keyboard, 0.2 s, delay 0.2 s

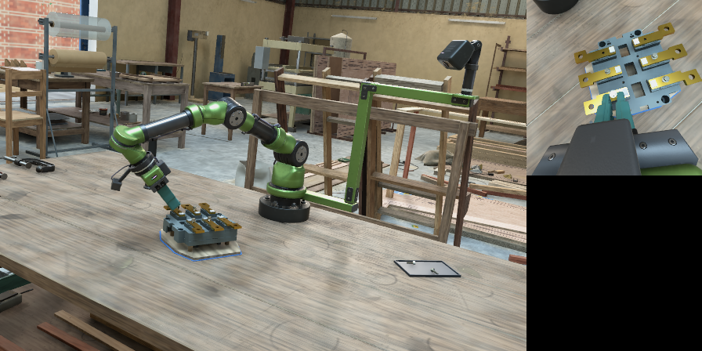R -199 429 1370, 57 78 26, 42 -1 -91, 11. Camera 532, 2 23 97, 99 -10 0

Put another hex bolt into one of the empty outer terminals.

> d1 f4 x11
